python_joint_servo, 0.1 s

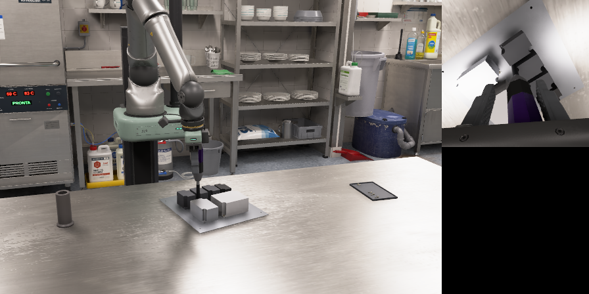R joints 15 40 26 112 -21 35 -50, 500 70 142, -5 7 -100, -96 26 6, 52. Torso joints 584. Base. Camera 1755 -285 595, -90 31 -29, 32 95 2
arm.servo_j([0.255, 0.700, 0.458, 1.960, -0.373, 0.612, -0.866])
arm.gripper.move(0.052)
torso.move(0.584)
base.move(0.000, 0.000, 0.000)

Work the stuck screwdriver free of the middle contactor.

arm.servo_j([0.266, 0.708, 0.467, 1.942, -0.363, 0.629, -0.878])
arm.gripper.move(0.050)
